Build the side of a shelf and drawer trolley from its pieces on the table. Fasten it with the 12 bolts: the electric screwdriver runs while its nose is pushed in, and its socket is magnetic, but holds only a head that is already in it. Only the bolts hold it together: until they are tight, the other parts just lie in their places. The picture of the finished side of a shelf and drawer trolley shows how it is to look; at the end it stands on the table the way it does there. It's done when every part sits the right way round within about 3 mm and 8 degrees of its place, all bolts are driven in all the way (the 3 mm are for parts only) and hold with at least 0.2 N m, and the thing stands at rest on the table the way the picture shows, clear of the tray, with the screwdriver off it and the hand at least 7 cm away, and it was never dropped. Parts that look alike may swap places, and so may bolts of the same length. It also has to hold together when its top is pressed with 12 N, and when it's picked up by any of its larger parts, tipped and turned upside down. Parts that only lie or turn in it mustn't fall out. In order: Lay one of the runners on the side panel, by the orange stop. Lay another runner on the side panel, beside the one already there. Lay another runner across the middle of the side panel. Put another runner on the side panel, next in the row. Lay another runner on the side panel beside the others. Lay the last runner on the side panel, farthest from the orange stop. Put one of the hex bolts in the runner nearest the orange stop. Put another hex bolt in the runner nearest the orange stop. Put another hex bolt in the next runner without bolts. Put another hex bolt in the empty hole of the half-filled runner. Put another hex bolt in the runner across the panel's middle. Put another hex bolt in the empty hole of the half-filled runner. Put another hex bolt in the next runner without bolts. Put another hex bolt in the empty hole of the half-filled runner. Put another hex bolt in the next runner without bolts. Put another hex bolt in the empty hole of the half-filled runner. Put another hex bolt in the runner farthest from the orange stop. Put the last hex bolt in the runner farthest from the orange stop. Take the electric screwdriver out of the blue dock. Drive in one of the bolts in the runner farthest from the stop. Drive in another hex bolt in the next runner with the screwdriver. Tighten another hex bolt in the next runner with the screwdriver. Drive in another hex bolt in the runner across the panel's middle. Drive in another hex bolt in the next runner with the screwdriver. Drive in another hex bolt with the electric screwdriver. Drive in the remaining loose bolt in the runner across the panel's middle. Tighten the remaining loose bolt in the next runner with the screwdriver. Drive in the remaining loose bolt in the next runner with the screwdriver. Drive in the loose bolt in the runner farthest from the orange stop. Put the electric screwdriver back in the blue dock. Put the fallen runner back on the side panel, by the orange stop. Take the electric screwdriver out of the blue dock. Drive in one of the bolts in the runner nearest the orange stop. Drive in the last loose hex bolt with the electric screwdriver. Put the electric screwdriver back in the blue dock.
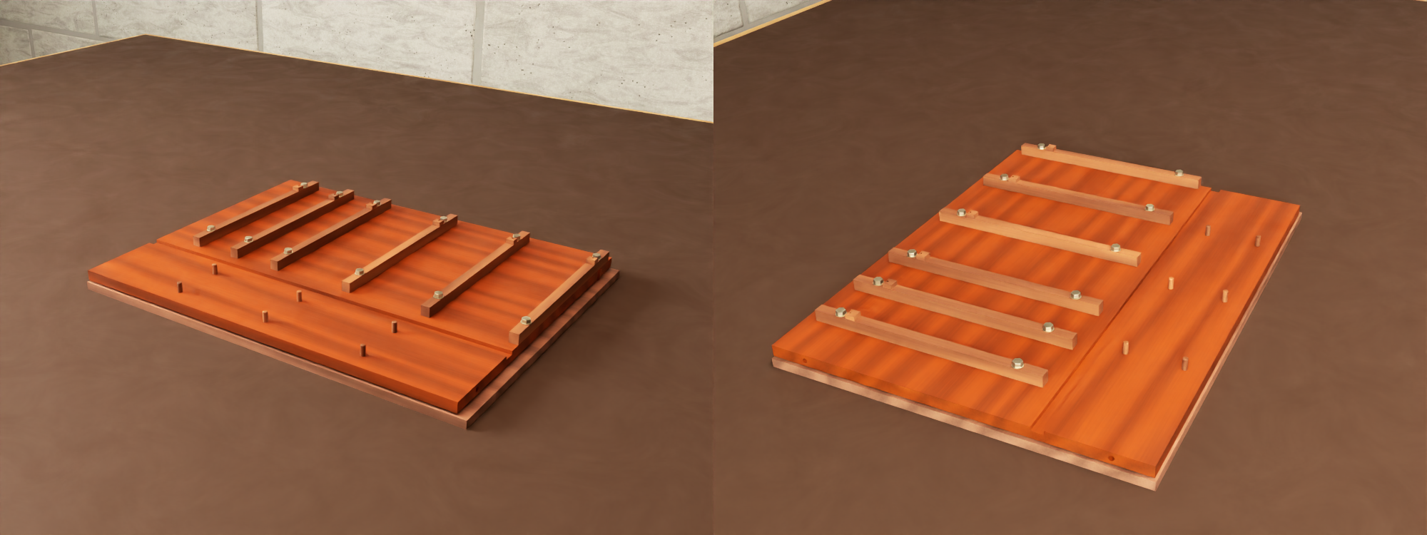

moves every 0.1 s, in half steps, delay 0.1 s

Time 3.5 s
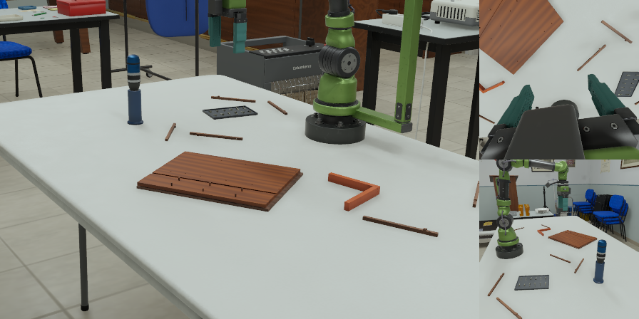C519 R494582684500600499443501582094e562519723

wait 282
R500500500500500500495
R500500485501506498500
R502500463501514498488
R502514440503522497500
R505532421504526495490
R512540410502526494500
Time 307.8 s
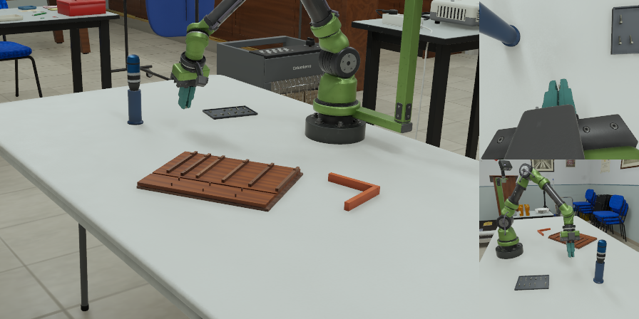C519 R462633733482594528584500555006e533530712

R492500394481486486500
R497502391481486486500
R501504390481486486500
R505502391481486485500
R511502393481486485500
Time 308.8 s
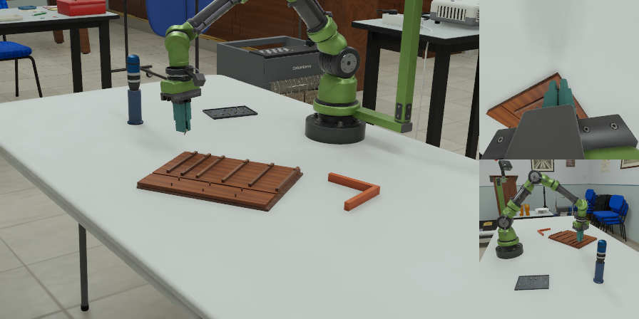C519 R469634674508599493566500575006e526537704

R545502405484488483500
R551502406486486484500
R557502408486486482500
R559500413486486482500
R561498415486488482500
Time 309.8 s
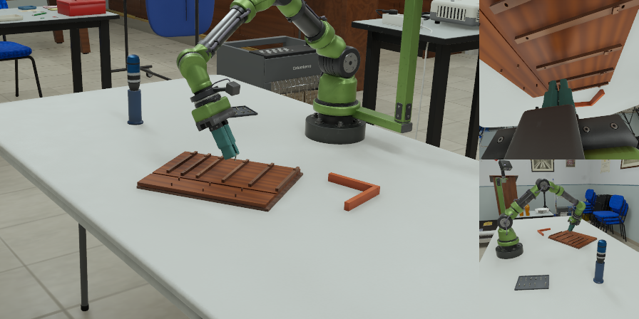C519 R503634627545587477546500589006e524547690

R582510442491488481500
R570516455494490484500
R550522468496494491500e494520486
R528518483497496495500
R510508494
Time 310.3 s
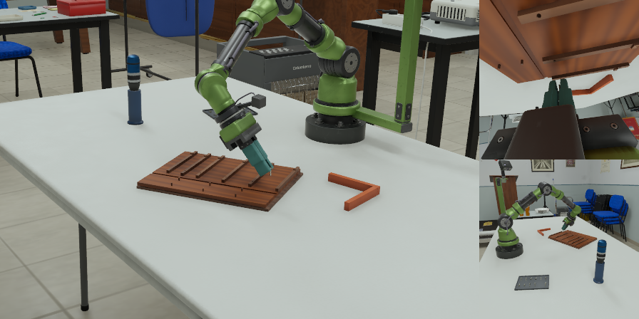C519 R519638616556580477539499592006e523552685

hold
hold
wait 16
R504504499
R514514495
R520518495499500502500
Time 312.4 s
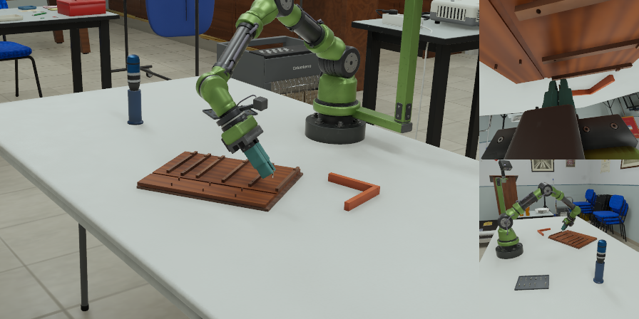C519 R520639616556579477538499592006e523553685

R516516494
R509510496
hold
hold
hold
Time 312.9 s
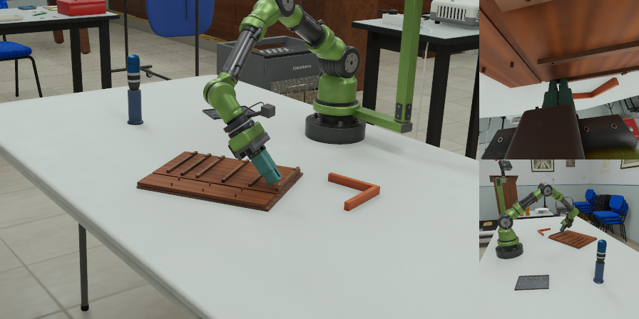C519 R523642615556580477538500592006e524553684

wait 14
R500502500
R500506500
R501508498
hold
hold
hold
hold
hold
hold
hold
hold
hold
hold
hold
hold
hold
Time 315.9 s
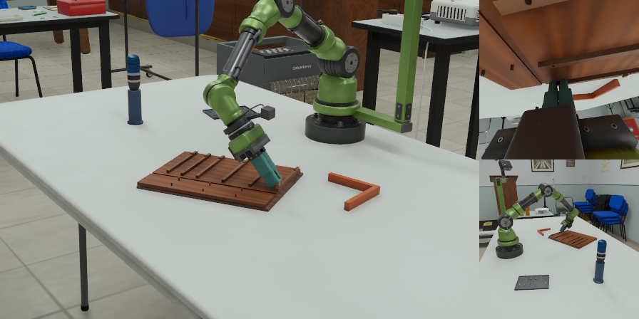C519 R523644615556580477538500592006e523553683

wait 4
R499502502501500504500
R499502502502500507500
R501502502502500507500
R501504502502500507500
hold
R500500500502500501515
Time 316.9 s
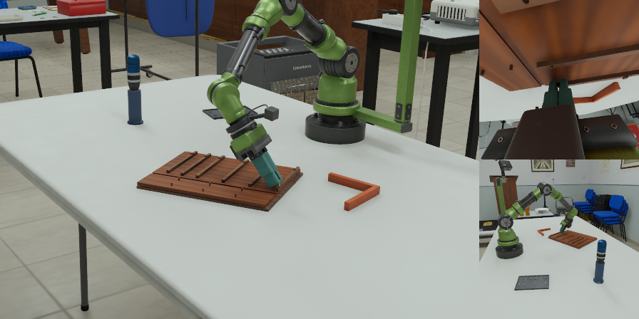C519 R523644615551583478538501592006e525552683

R498500499500500500506
hold
hold
hold
hold
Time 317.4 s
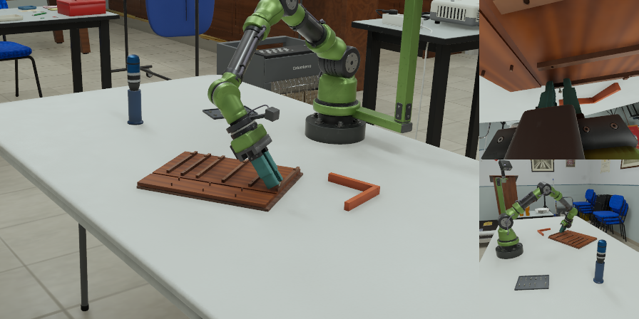C519 R523644615551583478538500592012e525552683

hold
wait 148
R500496500
R500488500
R500478500
R500472500
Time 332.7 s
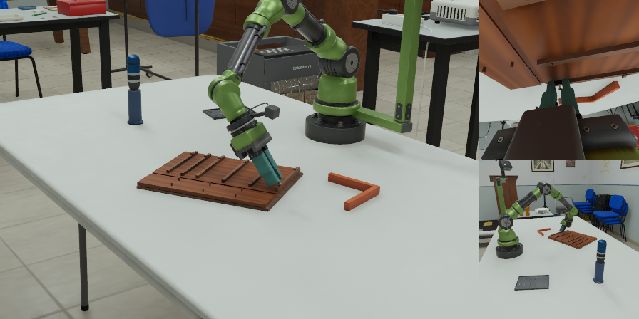C519 R523642615551583478539501592012e526550684

R493470502501502502500
R473470515503504505500
R450476532504506509500
R426484550506508514500
R415492562508510517500
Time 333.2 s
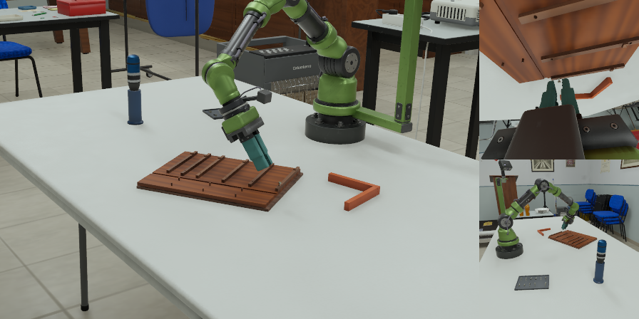C519 R512635622544587479543501590012e527545688

R415498566508510517500
R420502571510510517504
R421500578512512518500
R423500583510512517500
R427502586510510517497
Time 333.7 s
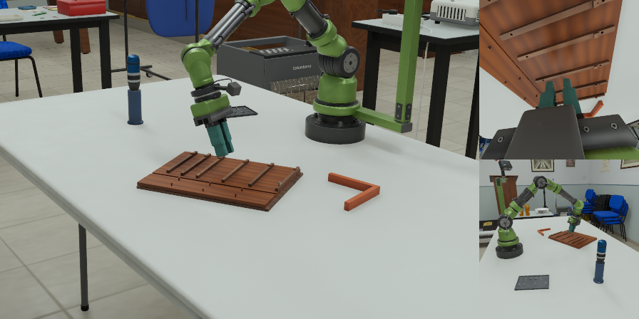C519 R492635640529594482551500586016e526542694

R434504590512510518500
R438502591512510518500
R441502594512512516500
R445502593512512516500
R449502594514512516500
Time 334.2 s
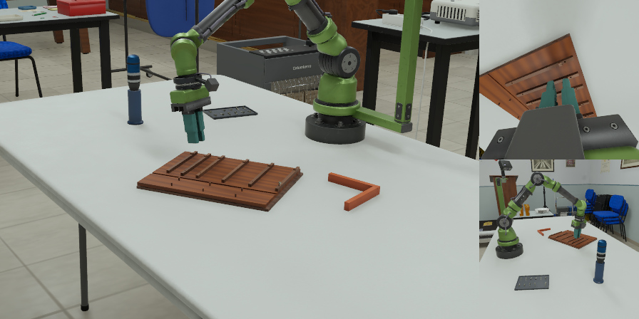C519 R474635664512599490560501580013e527538701

R456504598514512516500
R463504604514512516500
R468504607514510516505
R474502609514510516500
R480498609516512517500
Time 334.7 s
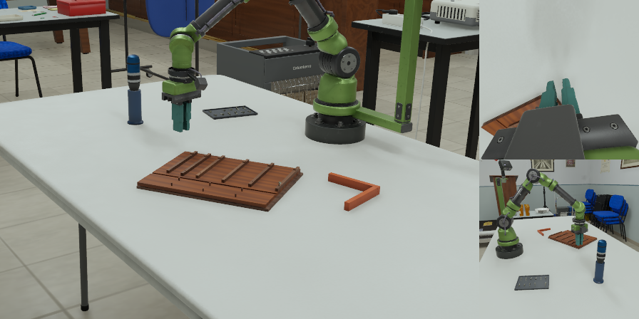C519 R464636693496600502568501573015e528535706

R487496606516512517500
R494498606517512515500
R499498608517514515500
R505496609517512515500
R512496609517512513503
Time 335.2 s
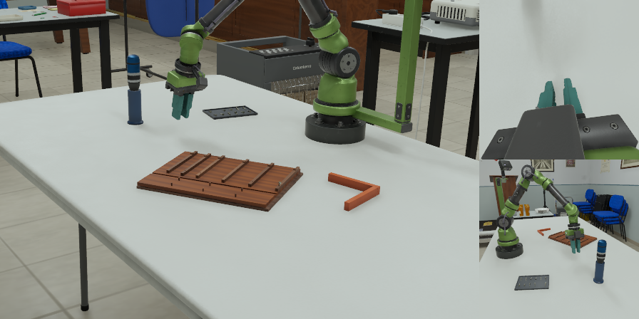C519 R462635725481596520577502564018e533530712

R518500609519512514500
R525502606519512514500
R531500606519514514495
R536500603519514514500
R543500599520512512500
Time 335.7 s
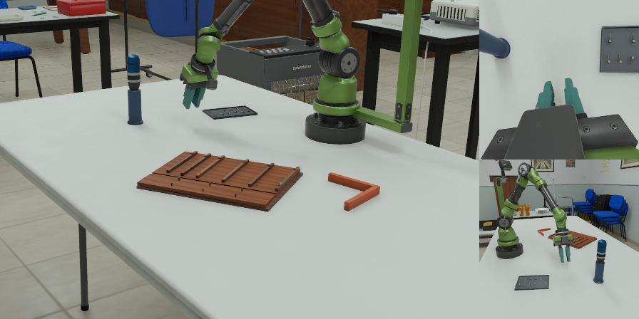C519 R469635755473588539584502555020e535529712

R550502597520512512505
R555506594520514512515
R560510591522514510500
R562510585522514510500
R555512573518512509500
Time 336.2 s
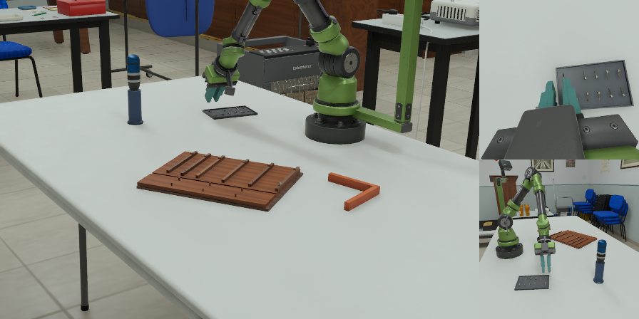C519 R484637780470576558590501544015e529537701

R540524550513508506503e445568460
R523530529510504503489
R511520513
hold
hold
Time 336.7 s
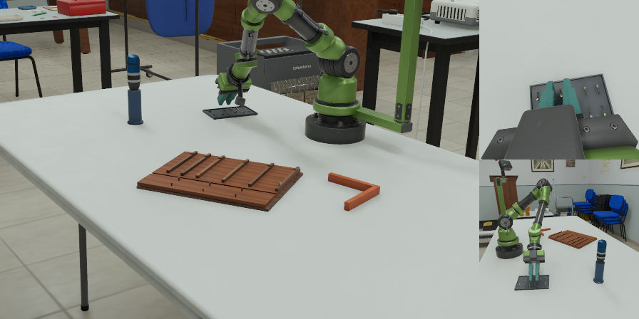C519 R490642788470571564591501541015e519549694

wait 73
R501502498500500500503
R499514498500498500500
R501522498500496500497
R502520499501496498500
R502514499
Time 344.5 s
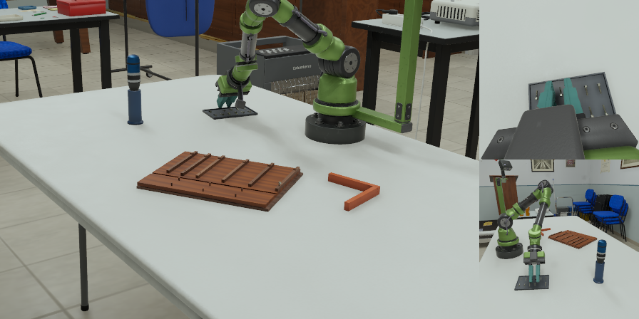C519 R490645787470571564591501542018e517552693

R501508498500498500500
hold
hold
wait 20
R498500499
hold
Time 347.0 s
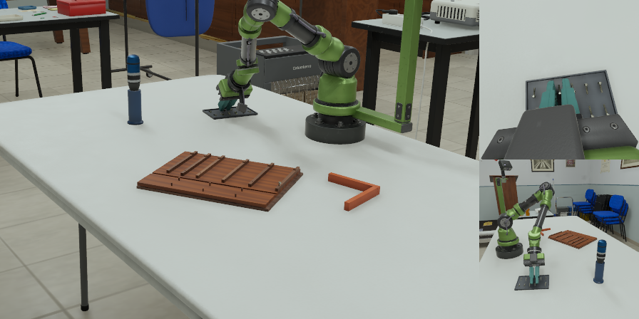C519 R490646787469571564590500543012e516554693

R498500499
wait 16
R500500500500500500487
hold
hold
hold
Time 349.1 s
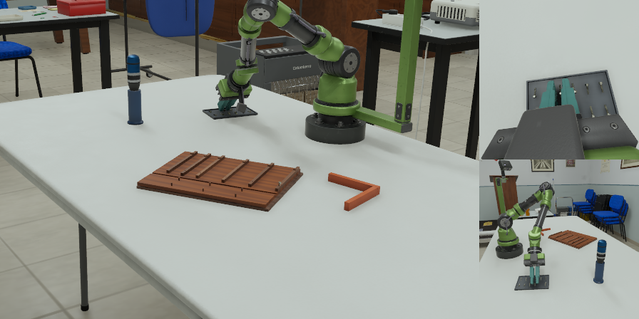C519 R490646787469571564590500543006e516554693

hold
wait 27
R499494498
R492466490498498499500
R485442477495496496500
R470444452488494492500
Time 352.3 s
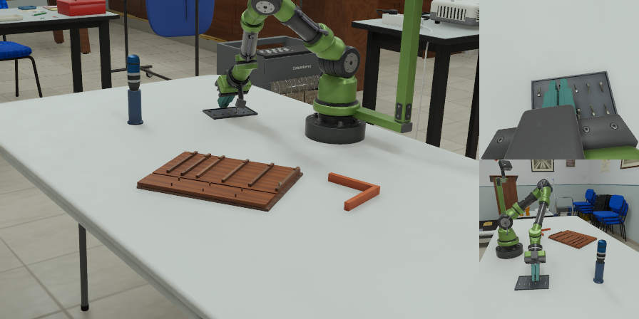C519 R489642785469572562590500544006e519550693

R455460430482492491500
R453476414480490488500
R455486407480488488500
R459494400478486488500
R465502395477486487500
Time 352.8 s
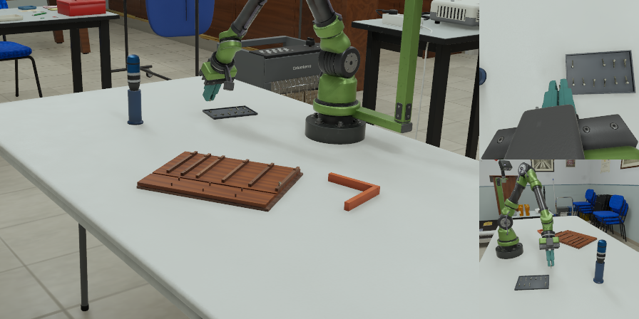C519 R478633764471584547585500553006e538528708

R473502393477488485500
R480500393480488484500
R488500393480486484500
R496502393480486484500
R503502393480488484500
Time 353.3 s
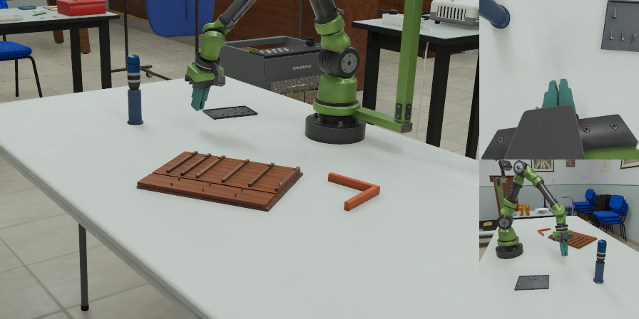C519 R472634734480595526578500563006e541526714

R508500394480488484500
R512500395480486482500
R518500395481486480500
R529500396481488480500
R536500398481488480500
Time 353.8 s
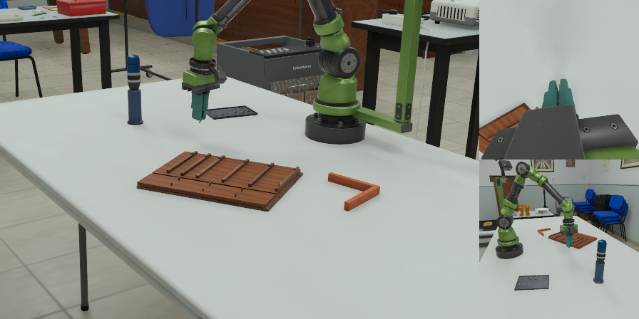C519 R477633702496600504569499573006e539527712

R542500402481486480500
R545500405483486481500
R550502408483488479500
R558504410483488479500
R566504412483486479500
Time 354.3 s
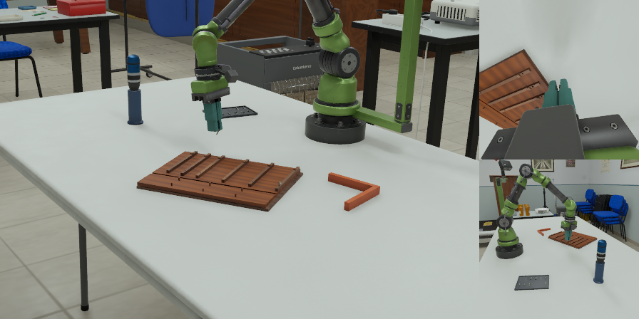C519 R490634676516598489559500581006e537529708

R571502414485486477500
R572502418485486477500
R575504423485486477500
R579504431486488475500
R583502438486488475500
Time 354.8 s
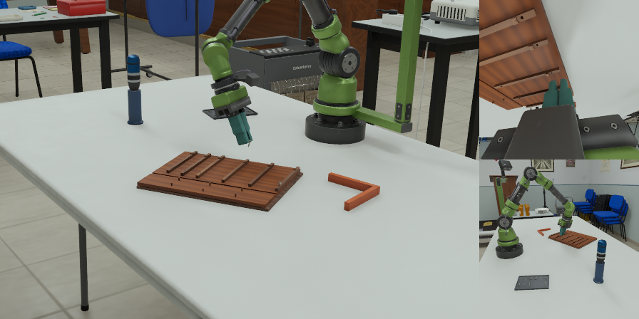C519 R509635656536591480549500587006e535531704

R586502445488488476500
R582506450489488478500
R565514466492490483500
R544522485495494488500
R522516496
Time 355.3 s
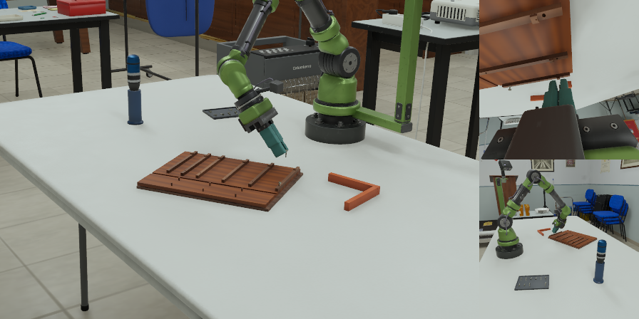C519 R529637644555580477539499592006e533534699

hold
R500500500
hold
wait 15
R502504499
R509512496
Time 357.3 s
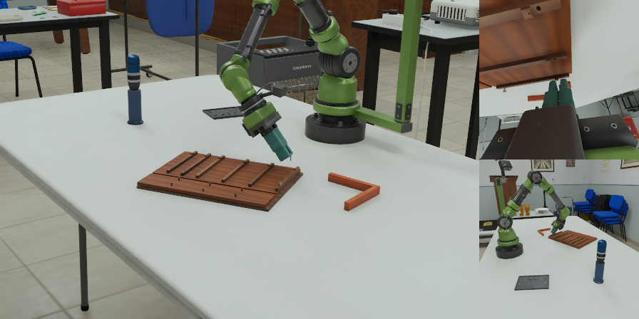C519 R531638643556580477539500592006e532535698

R516518496
R516516496499500502500
R513512497
hold
R502502501
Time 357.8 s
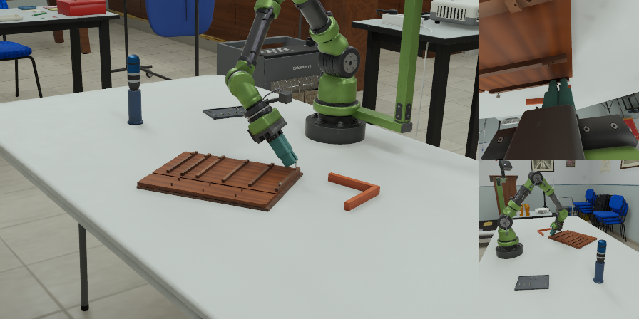C519 R534642643555580477539500592006e532536697

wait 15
R500502500
R500506500
R499508502
hold
hold
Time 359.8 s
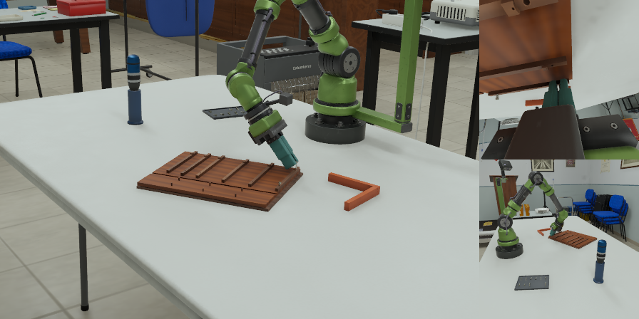C519 R534643643555580477539500592006e531537696

hold
hold
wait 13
R502504501
R502506501
hold
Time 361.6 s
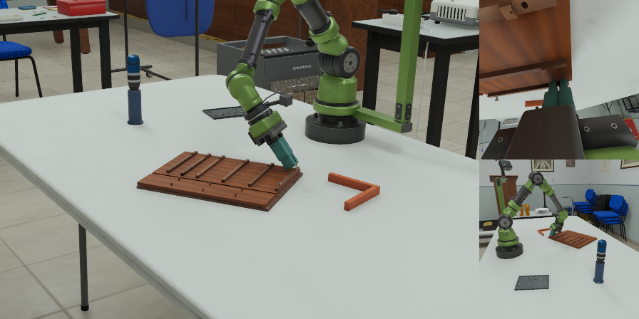C519 R534644643555580477539500592006e531537696

R500502500
hold
hold
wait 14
R500502500501500502500
R498502499502500507500
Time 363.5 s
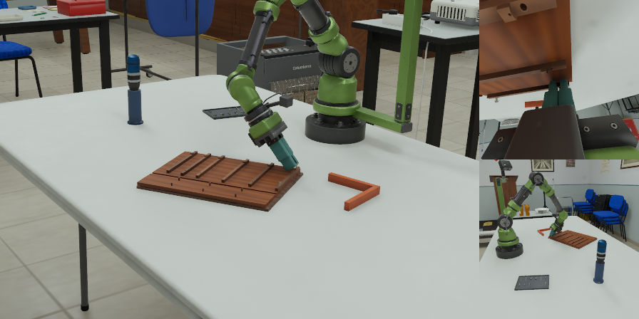C519 R534644643555580477539500592006e531537696

R498502499502500509500
R499502502502500507500
hold
R500502500502500501514
R500500500500500500506
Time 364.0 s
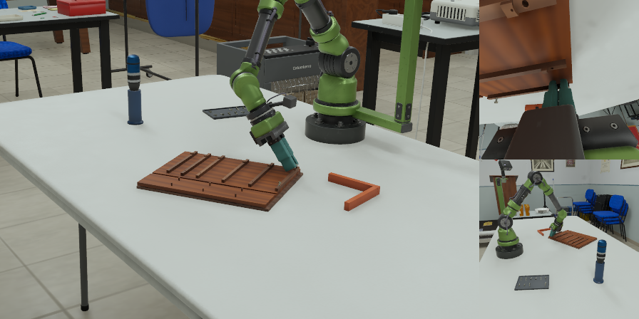C519 R534645643551583478539500592006e533536696

hold
hold
hold
hold
hold
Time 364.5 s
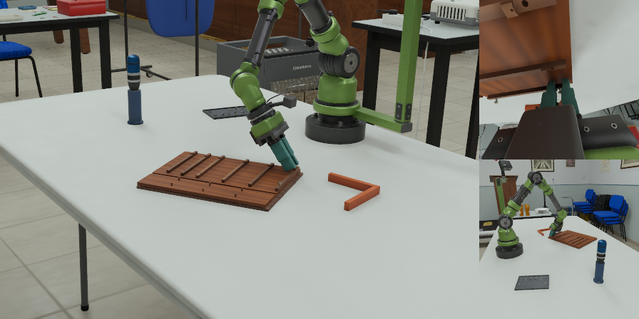C519 R534645643551583478539500592012e533536696

hold
hold
hold
hold
hold
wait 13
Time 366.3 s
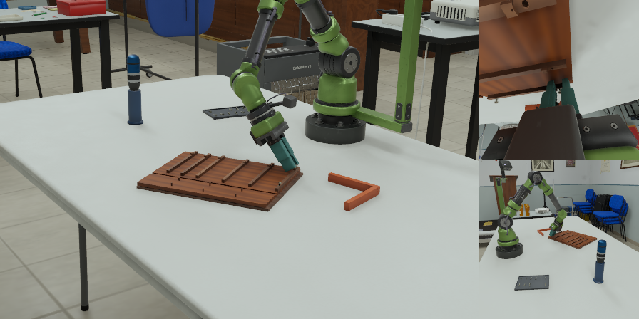C519 R534645643551583478539501592012e533536696

hold
hold
hold
hold
hold
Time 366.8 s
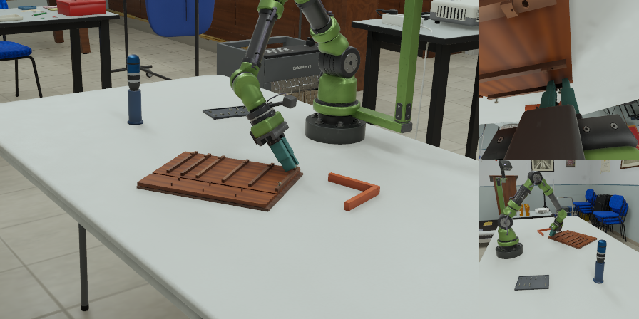C519 R534645643551583478539500592012e533536696

hold
hold
hold
hold
hold
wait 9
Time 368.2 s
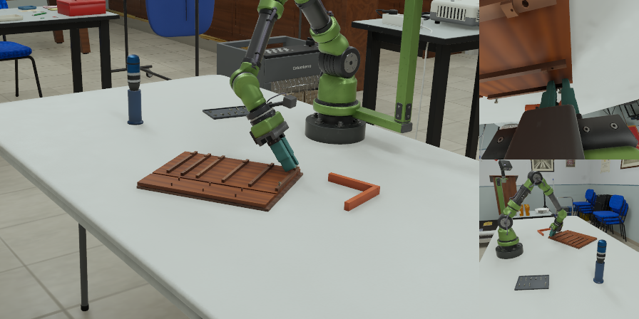C519 R534645643551583478539501592012e533536696

hold
hold
hold
hold
hold
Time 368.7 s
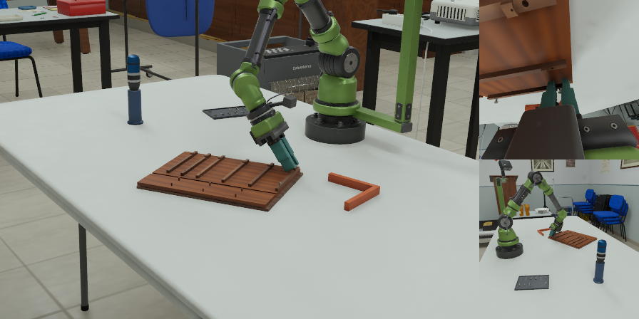C519 R534645643551583478539501592012e533536696

hold
hold
hold
hold
hold
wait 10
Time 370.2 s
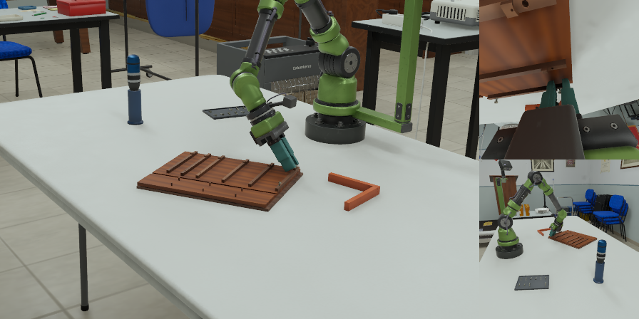C519 R534645643551583478539501592012e533536696

hold
hold
hold
hold
hold
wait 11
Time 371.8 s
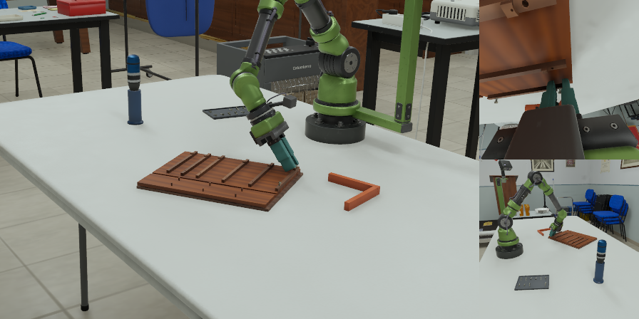C519 R534645643551583478539501592012e533536696

hold
hold
hold
hold
hold
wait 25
